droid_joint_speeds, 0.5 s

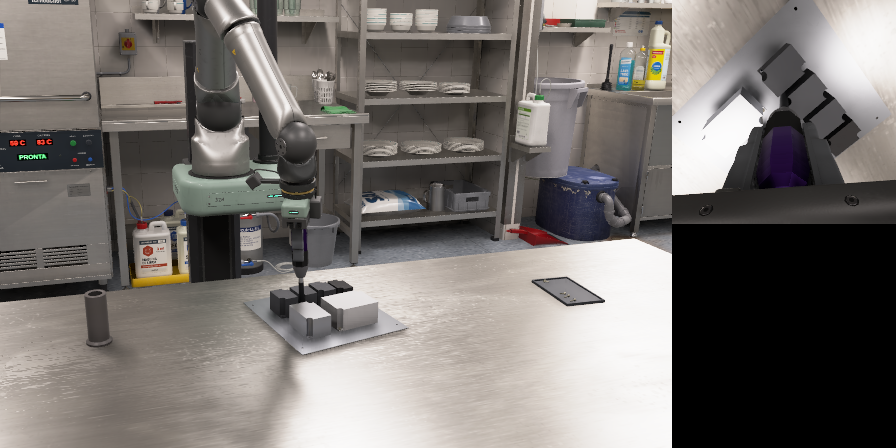R joints 13 41 25 108 -18 42 -43, 509 73 150, -11 6 -99, -90 42 13, 30. Torso joints 584. Base. Camera 1755 -285 595, -90 31 -29, 32 95 2

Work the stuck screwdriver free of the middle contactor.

[0.00, 0.03, 0.04, -0.05, -0.08, 0.07, -0.17, 1.00, 0.000, 0.000, 0.000, 0.000]
